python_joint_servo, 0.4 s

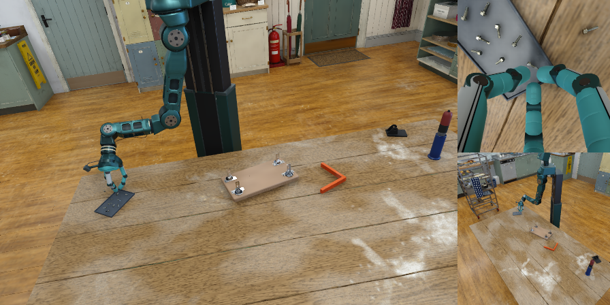R joints 50 9 86 50 -81 104, 414 -223 37, 19 8 -98, -89 -40 -20, 10, tips 0 -14 153, 12 7 152, -12 7 152. Torso joints 715. Base. Camera 1107 736 870, -72 -40 -56, -41 90 -11
arm.servo_j([0.870, 0.163, 1.506, 0.870, -1.416, 1.823])
arm.gripper.move(0.010)
arm.move_thumb(0.000, -0.014, 0.153)
arm.move_index(0.012, 0.007, 0.152)
arm.move_middle(-0.012, 0.007, 0.152)
torso.move(0.715)
base.move(0.000, 0.000, 0.000)

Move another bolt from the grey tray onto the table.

arm.servo_j([0.842, 0.171, 1.457, 0.865, -1.348, 1.829])
arm.gripper.move(0.011)
arm.move_thumb(0.000, -0.014, 0.152)
